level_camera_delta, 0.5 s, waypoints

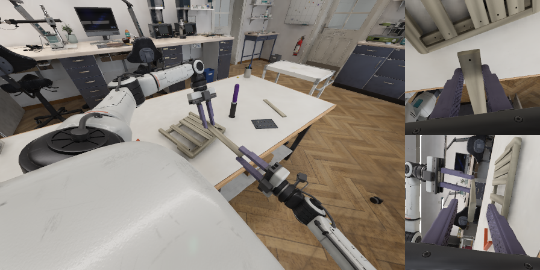R 156 423 353, -58 -1 82, 0 100 1, 50. L 32 409 532, 24 90 -35, 82 0 57, 33. Base. Head 55 42. Camera 1322, 0 67 74, 100 0 0

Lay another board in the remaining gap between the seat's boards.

R495500507500500500493 L500500500500500500467 B500500500
